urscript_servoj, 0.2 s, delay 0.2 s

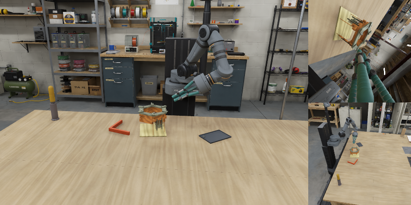R joints -15 -23 27 127 -71 92 -30, 444 -29 190, 0 -85 -52, 95 -16 26, 9. Torso joints 679. Base. Camera 1678 -31 595, -94 -9 -33, -10 100 0
servoj([-0.2618, -0.4056, 0.4688, 2.2147, -1.2393, 1.5989, -0.5251])
rq_move(237)
set_torso([0.679])
set_base([0.000, 0.000, 0.0000])

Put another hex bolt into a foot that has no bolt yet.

servoj([-0.2112, -0.4416, 0.5649, 2.3446, -1.3564, 1.6342, -0.1778])
rq_move(245)
